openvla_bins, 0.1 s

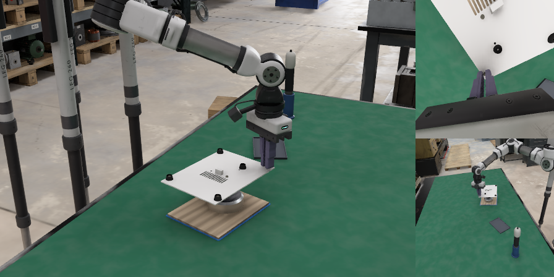R 141 55 1247, 2 92 40, -54 -33 77, 6. Base. Camera 670, -1 -92 -40

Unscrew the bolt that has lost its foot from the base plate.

128 128 128 128 104 117 0 128 128 128
